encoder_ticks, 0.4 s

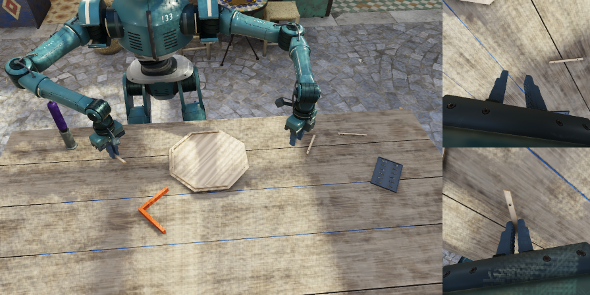R joints 82 43 -96 105 -99 80 18, 439 -168 112, 1 1 -100, 72 -70 0, 8. L joints 86 66 -89 73 -91 88 -133, 493 487 184, 0 0 -100, -64 77 0, 30. Torso joints 399. Base. Camera 1292 146 1064, -66 6 -75, 9 100 0
2976,2535,951,3245,919,2954,2250,8,3028,2800,1039,2880,1014,3045,530,30,399,0,0,2048

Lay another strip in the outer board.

2976,2535,951,3245,919,2954,2251,0,3028,2801,1039,2880,1014,3044,530,30,399,1,62,2048
